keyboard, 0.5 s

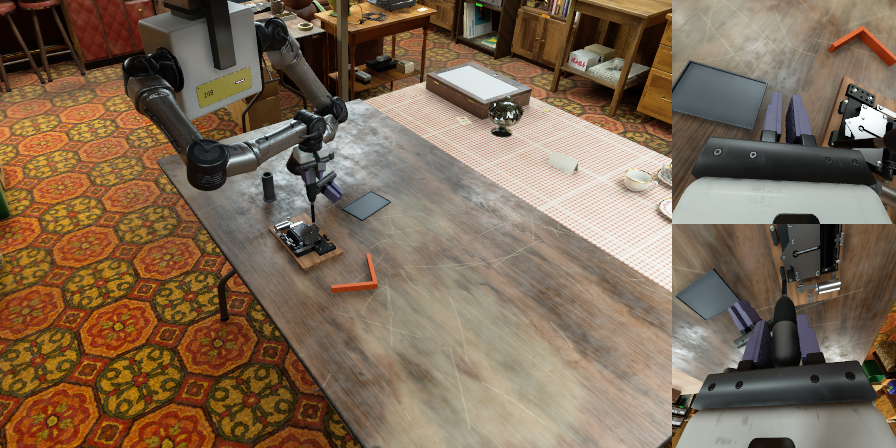R -93 874 1355, -1 100 2, -87 0 -49, 32. L -20 999 1426, 71 45 -54, -61 0 -79, 10. Base. Camera 1083, -1 62 79, 100 2 0

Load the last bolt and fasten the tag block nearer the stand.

R> a1 s5 x32
